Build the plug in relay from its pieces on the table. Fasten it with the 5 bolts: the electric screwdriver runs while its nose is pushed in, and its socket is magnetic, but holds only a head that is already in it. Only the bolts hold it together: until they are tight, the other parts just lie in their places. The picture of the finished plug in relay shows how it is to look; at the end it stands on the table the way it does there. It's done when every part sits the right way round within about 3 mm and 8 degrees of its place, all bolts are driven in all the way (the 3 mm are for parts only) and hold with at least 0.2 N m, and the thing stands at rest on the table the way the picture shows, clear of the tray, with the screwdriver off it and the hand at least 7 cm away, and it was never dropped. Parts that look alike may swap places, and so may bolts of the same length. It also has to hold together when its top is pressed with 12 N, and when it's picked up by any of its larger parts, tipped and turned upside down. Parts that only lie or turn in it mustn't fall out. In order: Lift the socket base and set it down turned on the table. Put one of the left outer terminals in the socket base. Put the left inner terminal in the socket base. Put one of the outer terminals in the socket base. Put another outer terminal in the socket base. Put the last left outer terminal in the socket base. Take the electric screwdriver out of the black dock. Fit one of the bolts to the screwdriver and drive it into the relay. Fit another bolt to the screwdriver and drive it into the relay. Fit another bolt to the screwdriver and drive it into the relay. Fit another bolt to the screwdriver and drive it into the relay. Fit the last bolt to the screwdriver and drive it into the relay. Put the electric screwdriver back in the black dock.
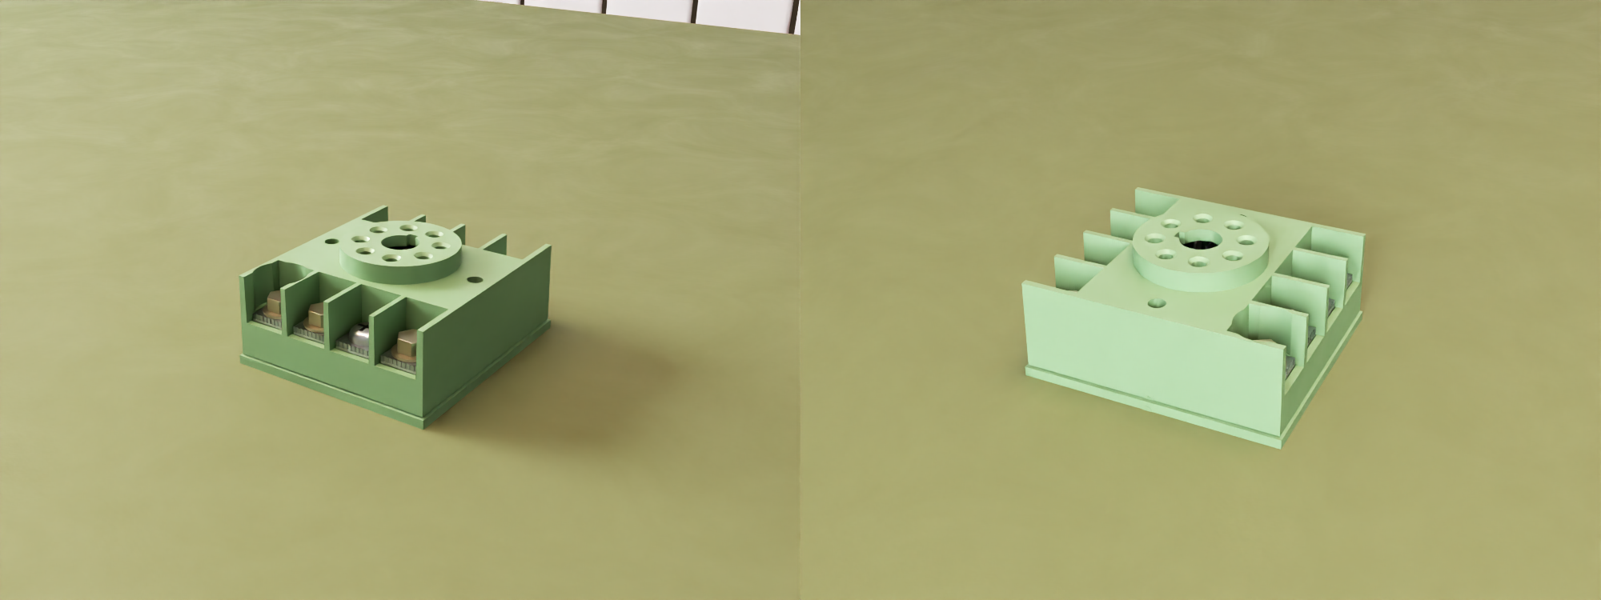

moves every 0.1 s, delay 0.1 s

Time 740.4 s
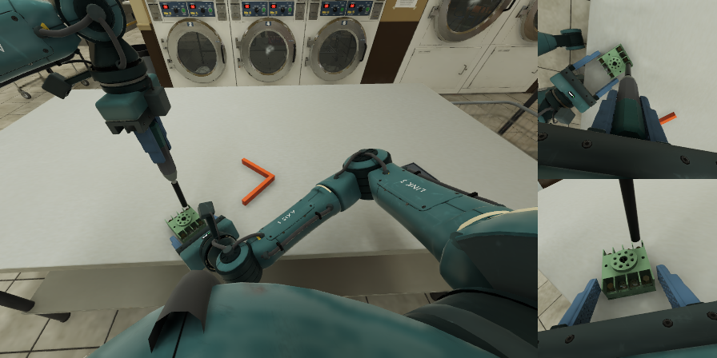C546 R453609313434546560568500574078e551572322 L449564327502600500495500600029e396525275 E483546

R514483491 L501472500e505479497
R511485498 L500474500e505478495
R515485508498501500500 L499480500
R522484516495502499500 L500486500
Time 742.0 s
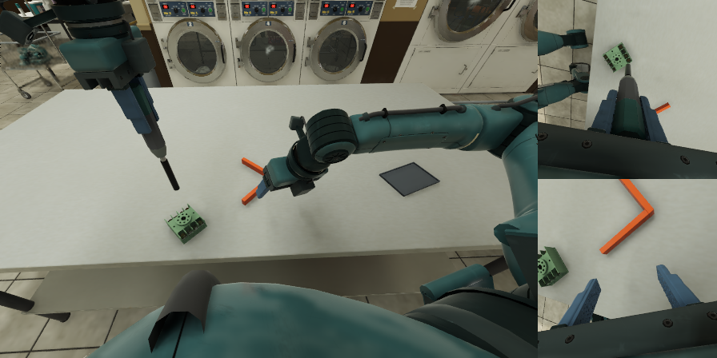C546 R507592328469591529590517541078e599542315 L449548327502600500495500600029e399514274 E483546

R543497503486511489500
R544496501487510489500
R546495500489509490500
R545495499491508491500
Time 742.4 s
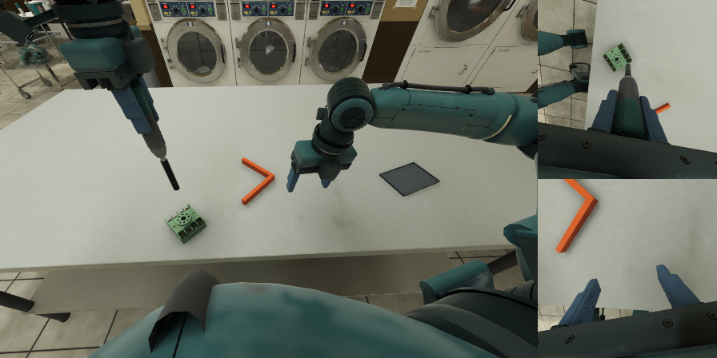C546 R525590330488599511597510522078e606539309 L449548327502600500495500600029e399514274 E483546

R541495497493506493500
R534495497496504495500
R525496497498502497500
R516498497
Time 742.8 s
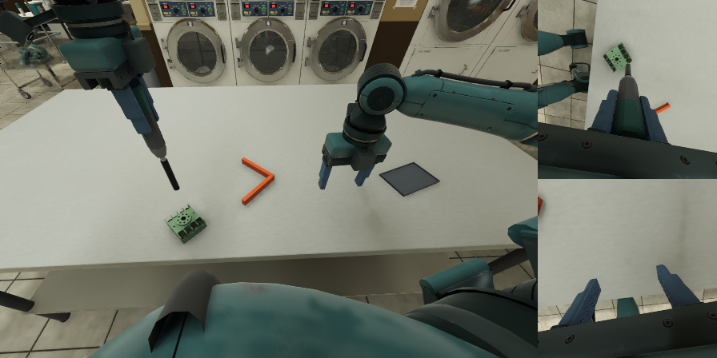C546 R542588329497600501599502513078e614539301 L449548327502600500495500600029e399514274 E483546

R508499498
R503500499
hold
hold
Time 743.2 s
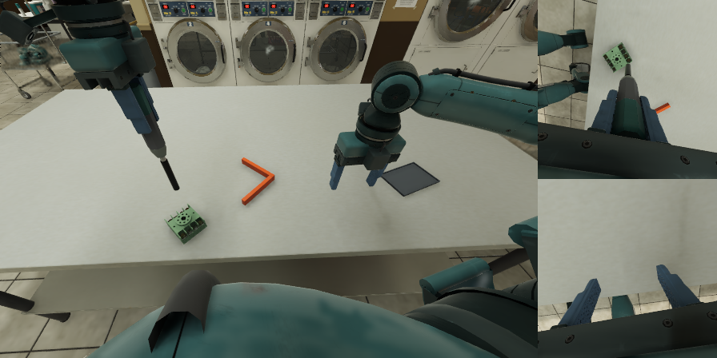C546 R548587328499600501599501512078e617539297 L449548327502600500495500600029e399514274 E483546

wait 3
R500496500e500493500 L500496500e500494498
R500489500e500486500 L500488500e500487498
R500482500e500481500 L500480500e499481499
R500479500e500478501 L500477500e499478500
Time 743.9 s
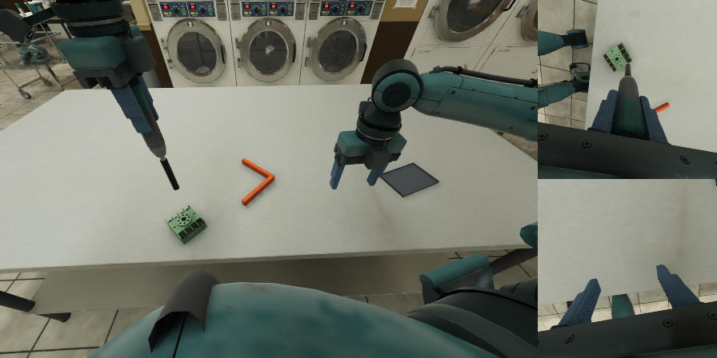C546 R548587328499600500599501512078e617537297 L449548327502600500495500600029e399513273 E483546

R500481500e500479500 L500480500e499480500
R500487500 L500486500
hold
hold
